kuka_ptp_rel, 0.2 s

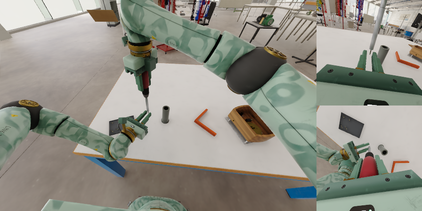R joints 107 -9 -75 63 136 -131 59, 504 93 1050, 1 1 -100, 87 -50 0, 35. L joints 82 40 -127 122 -22 -88 -35, 496 96 873, 91 -42 -7, -42 -91 -1, 16. Torso joints 267. Base. Head 6 48. Camera 175 8 1300, 67 6 -74, 10 -100 0

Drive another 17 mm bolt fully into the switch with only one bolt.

R: PTP_REL {A1 0.63, A2 -0.11, A3 0.04, A4 -0.38, A5 0.73, A6 -0.36, A7 0.11}
R: GRIP(24.3)
L: PTP_REL {A1 0.07, A2 0.03, A3 0.01, A4 0.05, A5 0.04, A6 0.02, A7 -0.03}
